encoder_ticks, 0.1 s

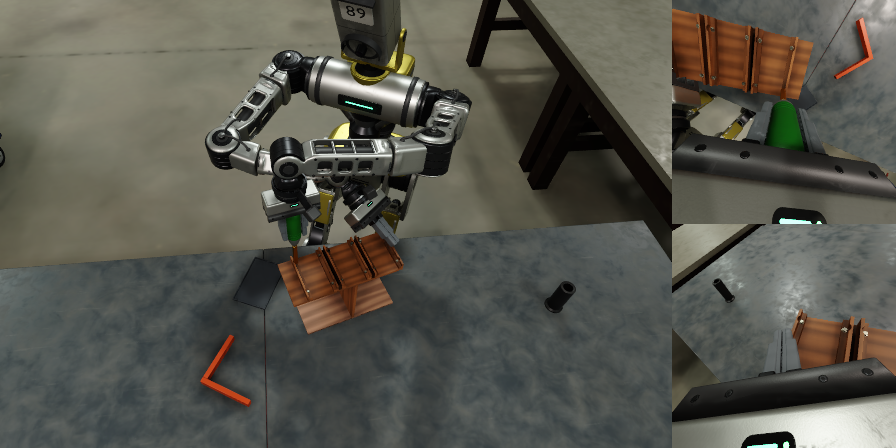R joints 80 13 -95 113 -143 41 51, 360 185 980, 28 81 -52, 94 -33 0, 0. L joints 110 3 -95 63 -74 97 102, 498 -13 1084, 5 4 -100, 67 -75 0, 33. Torso joints 402. Base. Camera 1042 269 1880, -59 -20 -78, -36 93 3
2964,2192,969,3339,419,2510,2631,0,3298,2082,971,2764,1204,3146,3203,33,402,0,0,2048

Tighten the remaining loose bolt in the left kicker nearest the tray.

2964,2190,963,3332,429,2511,2628,5,3293,2081,968,2763,1202,3143,3202,0,401,0,0,2048
